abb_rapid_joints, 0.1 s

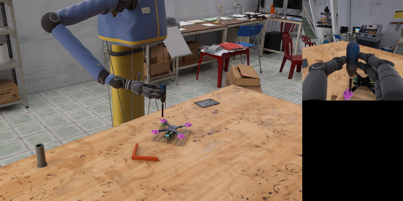R joints 42 82 -91 109 33 10 158, 708 -456 232, 83 54 -15, 55 -84 0, 28, tips 0 -27 176, 15 24 178, -15 24 178. Torso joints 836. Base. Camera 1926 -1694 893, -67 64 -38, 69 72 0
MoveAbsJ [42.1,82.3,-91.5,109.0,33.2,10.4,157.7], vmax, fine, tool0;
g_MoveTo 27.8;
Set_thumb [0.0,-26.7,176.3];
Set_index [15.2,23.6,177.7];
Set_middle [-15.2,23.6,177.6];
Set_torso [835.6];
Set_base [0.0,0.0,0.0];

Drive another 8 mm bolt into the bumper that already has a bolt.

MoveAbsJ [47.5,82.6,-97.2,109.6,34.0,9.9,158.0], vmax, fine, tool0;
g_MoveTo 13.3;
Set_thumb [0.0,-3.7,167.5];
Set_index [15.2,5.5,171.6];
Set_middle [-15.2,3.8,169.8];
Set_torso [824.1];
